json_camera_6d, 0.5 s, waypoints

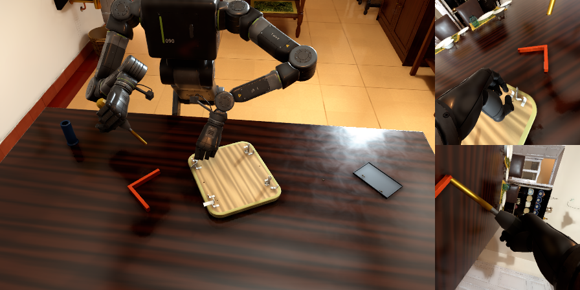R -366 -52 1042, -74 67 8, 43 56 -71, 0, tips 17 59 117, 25 46 122, 5 41 119, -10 39 73, -22 37 70. L -67 39 1224, -24 66 71, 27 -66 70, 0, tips 18 -35 106, 18 -58 108, 6 -43 74, -10 -40 66, -21 -39 59. Base. Camera 943, -1 -73 -68
{"right": {"position": [-0.366, -0.052, 1.042], "rotation": [0.522, 0.486, 0.700, 0.431, 0.558, -0.709], "gripper": 0.000, "thumb": [0.017, 0.059, 0.117], "index": [0.025, 0.046, 0.122], "middle": [0.005, 0.041, 0.119], "ring": [-0.010, 0.039, 0.073], "little": [-0.022, 0.037, 0.070]}, "left": {"position": [-0.067, 0.039, 1.224], "rotation": [-0.931, -0.365, 0.022, 0.275, -0.659, 0.701], "gripper": 0.000, "thumb": [0.018, -0.035, 0.106], "index": [0.018, -0.058, 0.108], "middle": [0.006, -0.043, 0.074], "ring": [-0.010, -0.040, 0.066], "little": [-0.021, -0.039, 0.059]}, "base": [0.000, 0.000, 0.000]}

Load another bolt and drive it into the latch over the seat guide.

{"right": {"position": [-0.365, -0.053, 1.042], "rotation": [0.526, 0.483, 0.700, 0.431, 0.558, -0.709], "gripper": 0.000, "thumb": [0.023, 0.068, 0.112], "index": [0.020, 0.038, 0.119], "middle": [0.005, 0.042, 0.119], "ring": [-0.010, 0.041, 0.066], "little": [-0.021, 0.039, 0.060]}, "left": {"position": [0.048, 0.048, 1.223], "rotation": [-0.922, 0.021, -0.386, -0.307, -0.647, 0.698], "gripper": 0.000, "thumb": [0.017, -0.035, 0.106], "index": [0.018, -0.058, 0.108], "middle": [0.006, -0.043, 0.073], "ring": [-0.010, -0.041, 0.066], "little": [-0.021, -0.039, 0.060]}, "base": [0.000, 0.000, 0.000]}
